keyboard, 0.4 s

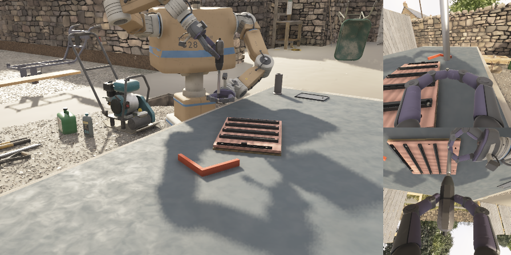R 97 166 1311, 66 72 -22, 30 1 95, 22, tips 0 -20 146, 0 19 144. L 102 340 1302, -31 0 -95, -95 0 31, 0, tips 0 7 130, 0 -5 130. Base. Camera 1196, 0 33 95, 100 0 0

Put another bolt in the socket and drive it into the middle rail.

R> x15 L> d1 r9 w4
